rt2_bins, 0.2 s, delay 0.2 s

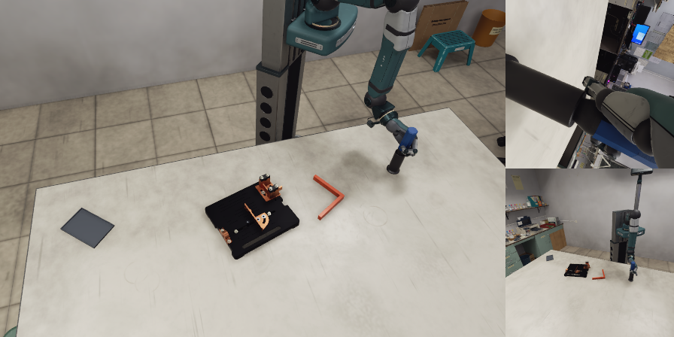R 531 -292 117, 33 -84 -43, 93 36 0, 0, tips 64 96 79, 22 49 91, 5 41 81. Base. Camera 514 -1275 1047, -33 55 -76, 86 52 0

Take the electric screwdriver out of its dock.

0 128 128 128 128 128 128 255 128 128 128 128 127 127 128 128 127 128 128 128
